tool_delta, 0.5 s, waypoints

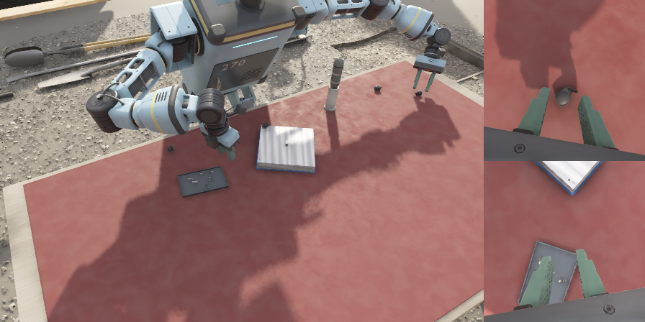R -41 788 845, 18 97 19, 75 -1 -66, 30. L 750 878 1349, -28 76 -58, -92 -3 40, 38. Base. Camera 909, 0 70 72, 100 -1 0

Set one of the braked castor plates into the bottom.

R500500500 L494499515501500500492
